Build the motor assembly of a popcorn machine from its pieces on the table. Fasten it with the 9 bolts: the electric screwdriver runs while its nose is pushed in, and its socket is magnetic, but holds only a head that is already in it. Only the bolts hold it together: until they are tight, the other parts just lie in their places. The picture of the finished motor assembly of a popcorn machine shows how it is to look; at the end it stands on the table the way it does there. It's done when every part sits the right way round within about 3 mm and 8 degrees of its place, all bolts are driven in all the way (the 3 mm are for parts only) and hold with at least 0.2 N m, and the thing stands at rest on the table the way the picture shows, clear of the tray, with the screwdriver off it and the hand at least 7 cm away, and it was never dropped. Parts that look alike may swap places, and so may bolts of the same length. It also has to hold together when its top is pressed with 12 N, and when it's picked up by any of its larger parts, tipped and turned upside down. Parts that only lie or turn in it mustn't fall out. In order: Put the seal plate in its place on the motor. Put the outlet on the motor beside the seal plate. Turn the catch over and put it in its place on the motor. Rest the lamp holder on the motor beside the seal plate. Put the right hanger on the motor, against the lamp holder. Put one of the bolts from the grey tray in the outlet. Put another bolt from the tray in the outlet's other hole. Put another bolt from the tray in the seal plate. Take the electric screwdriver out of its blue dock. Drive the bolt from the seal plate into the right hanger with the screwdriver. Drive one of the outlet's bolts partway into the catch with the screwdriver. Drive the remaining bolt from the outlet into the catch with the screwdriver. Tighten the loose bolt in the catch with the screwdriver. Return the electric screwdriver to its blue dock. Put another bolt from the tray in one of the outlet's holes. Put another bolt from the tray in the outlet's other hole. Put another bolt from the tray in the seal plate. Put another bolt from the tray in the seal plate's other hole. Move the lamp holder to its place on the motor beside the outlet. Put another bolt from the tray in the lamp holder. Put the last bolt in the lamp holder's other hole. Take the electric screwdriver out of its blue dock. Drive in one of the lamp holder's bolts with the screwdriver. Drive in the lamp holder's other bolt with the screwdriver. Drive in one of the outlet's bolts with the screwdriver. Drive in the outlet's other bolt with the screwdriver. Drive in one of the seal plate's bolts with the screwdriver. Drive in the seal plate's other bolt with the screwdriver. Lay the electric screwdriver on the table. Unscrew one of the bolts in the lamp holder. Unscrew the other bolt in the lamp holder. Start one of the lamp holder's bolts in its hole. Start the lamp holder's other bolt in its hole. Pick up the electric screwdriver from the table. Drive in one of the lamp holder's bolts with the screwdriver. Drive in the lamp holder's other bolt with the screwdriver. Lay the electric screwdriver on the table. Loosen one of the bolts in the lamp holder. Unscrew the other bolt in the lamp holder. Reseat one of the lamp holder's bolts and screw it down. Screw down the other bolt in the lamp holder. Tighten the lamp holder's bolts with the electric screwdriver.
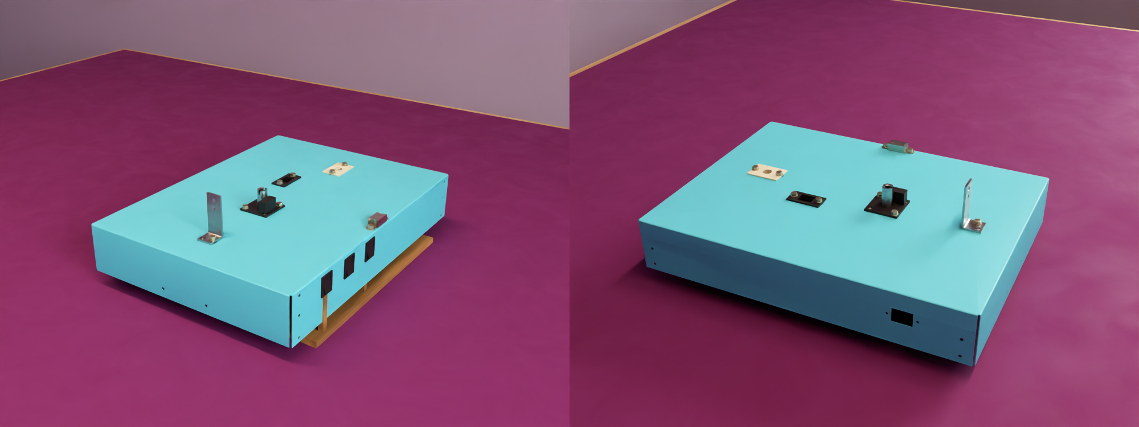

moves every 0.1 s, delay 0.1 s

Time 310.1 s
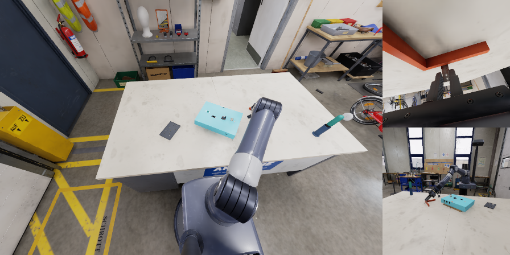C554 R647690440553564555428499569015e585599349 E494554

R500499499
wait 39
R499499498
R499501497499500501500
R499502497498500502500
R499503496498500503500
R498503495498500503500
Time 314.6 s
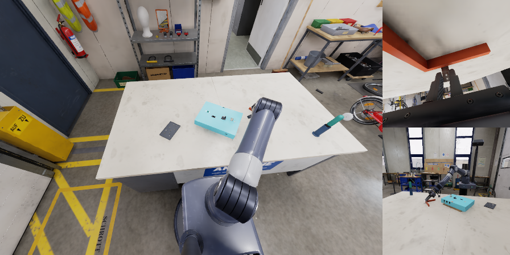C554 R647691439552566554428500569015e585599349 E494554

R498503496498500502500
R498502497498500502500
R499501497
R499502498
R500499499
